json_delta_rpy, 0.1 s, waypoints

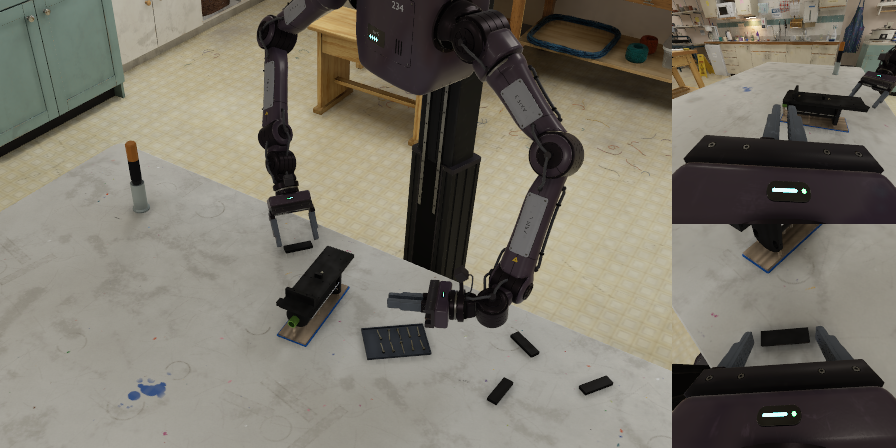R 347 -75 26, 24 67 -71, 94 -34 0, 90. L 414 367 167, 63 -77 -10, -77 -63 -10, 10. Base. Camera 1302 1258 1332, -50 -62 -61, -78 62 1

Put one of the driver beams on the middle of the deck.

{"right": {"position": {"x": 0.4, "y": 1.5, "z": -6.7}, "rotation": {"roll": 0.1, "pitch": -0.2, "yaw": 0.1}, "grip": 0.91}, "left": {"position": {"x": 0.1, "y": 0.2, "z": -0.1}, "rotation": {"roll": -0.2, "pitch": 0.3, "yaw": 0.1}}, "base": {"forward": -0.2, "left": 0.8, "turn_left": 0.0}}
